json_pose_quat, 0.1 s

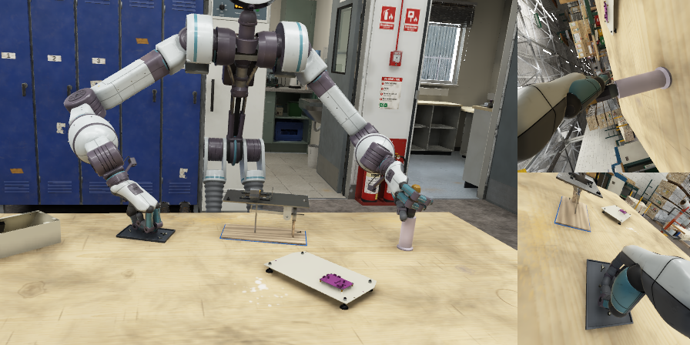R 628 -364 2, -9 8 -99, 69 73 0, 0, tips 24 49 133, 28 65 135, 9 54 83. L 784 463 146, 58 73 -36, -80 59 -7, 0, tips 83 -118 99, 33 -101 129, 7 -105 137. Base. Camera 1966 -312 532, -95 20 -24, 19 98 6
{"right": {"position": [0.628, -0.364, 0.002], "rotation": [0.057, -0.368, -0.928, -0.023], "gripper": 0.000, "thumb": [0.024, 0.049, 0.133], "index": [0.028, 0.065, 0.135], "middle": [0.009, 0.054, 0.083]}, "left": {"position": [0.784, 0.463, 0.146], "rotation": [0.520, -0.388, 0.726, 0.227], "gripper": 0.000, "thumb": [0.083, -0.118, 0.099], "index": [0.033, -0.101, 0.129], "middle": [0.007, -0.105, 0.137]}, "base": [0.000, 0.000, 0.000]}

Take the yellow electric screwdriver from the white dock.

{"right": {"position": [0.628, -0.364, 0.001], "thumb": [0.025, 0.052, 0.132], "index": [0.029, 0.062, 0.133]}, "left": {"position": [0.785, 0.465, 0.145], "index": [0.033, -0.101, 0.130]}}
